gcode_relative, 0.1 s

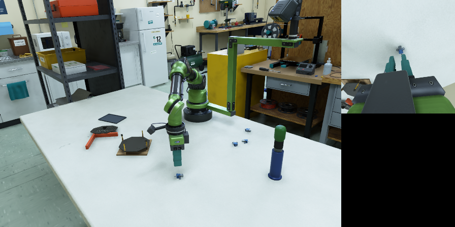R 456 350 69, 0 0 -100, 57 82 0, 20. Camera 946 965 590, -56 -73 -38, -77 63 -6

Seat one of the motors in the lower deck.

G91 G1 X-3.3 Y5.3 Z-4.7
